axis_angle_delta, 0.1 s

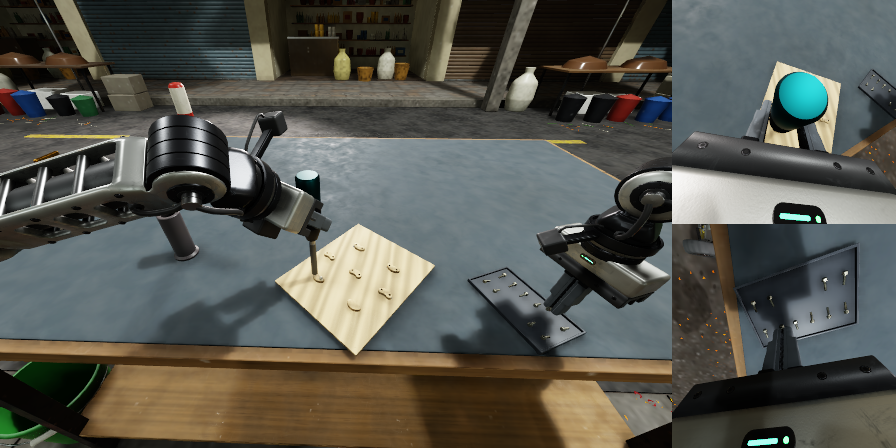R 388 -337 32, 0 3 -100, 95 31 0, 2. L 451 56 141, 59 -41 -70, -57 -82 0, 35. Base. Camera 126 4 379, 80 4 -61, 5 -100 0

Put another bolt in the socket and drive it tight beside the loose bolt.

right position: 1.0 3.7 0.9; rotation: 0.94 0.05 -0.32 8.0; gripper: 0.3
left position: 0.0 0.0 -0.5; rotation: 0.05 0.99 -0.12 0.4; gripper: 0.0
base: 0.0 0.0 0.0
